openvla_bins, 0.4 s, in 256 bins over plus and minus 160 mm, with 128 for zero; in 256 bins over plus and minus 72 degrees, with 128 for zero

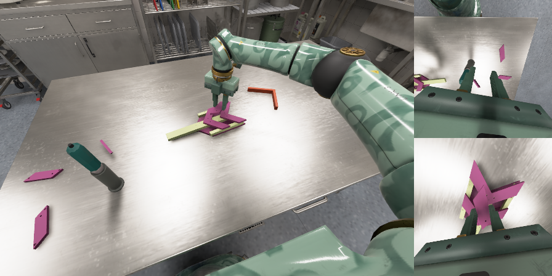R 50 -129 621, 0 63 78, 86 39 -32, 27. L -331 50 211, 0 62 79, -99 8 -6, 34. Base. Head -18 52. Camera 489, 0 -62 -79

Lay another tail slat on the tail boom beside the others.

84 140 134 128 113 109 0 128 128 128 128 128 128 79 128 128 128 128 128
